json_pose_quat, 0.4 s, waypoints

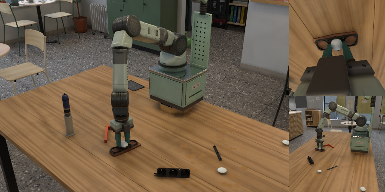R 488 73 38, 0 1 -100, 98 -18 0, 36. Camera 1294 986 883, -65 -62 -45, -69 73 -1
{"arm": {"position": [0.488, 0.073, 0.038], "rotation": [0.005, -0.769, -0.639, -0.003], "gripper": 0.036}}

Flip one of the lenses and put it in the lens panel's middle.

{"arm": {"position": [0.488, 0.075, 0.034], "rotation": [0.012, -0.769, -0.639, -0.011], "gripper": 0.034}}
